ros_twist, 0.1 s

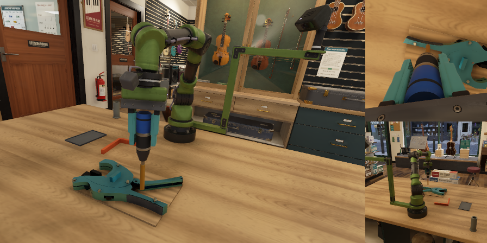R 509 101 203, 12 6 -99, 39 -92 -1, 37. Camera 854 318 388, -89 -32 -31, -37 93 9

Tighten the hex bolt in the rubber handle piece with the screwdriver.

twist: {linear: {x: -0.025, y: 0.088, z: -0.003}, angular: {x: -0.01, y: 0.00, z: 0.31}}
gripper: {position: 0.001}
